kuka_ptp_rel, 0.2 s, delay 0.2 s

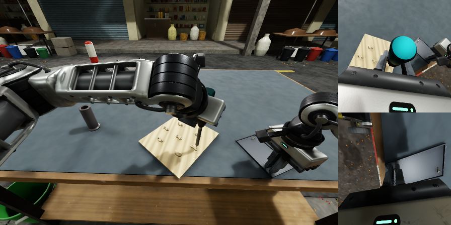R joints 48 69 -46 125 -99 102 -55, 348 -294 19, -1 0 -100, 97 25 -1, 7. L joints 92 16 -80 119 -125 81 -111, 414 -80 158, 58 -41 -71, -57 -82 0, 35. Torso joints 253. Base. Camera 127 4 380, 79 4 -61, 5 -100 0

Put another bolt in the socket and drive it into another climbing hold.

R: PTP_REL {A1 0.08, A2 -0.42, A3 -0.12, A4 -0.27, A5 -0.35, A6 -0.03, A7 -0.06}
R: GRIP(10.7)
L: GRIP(0.0)
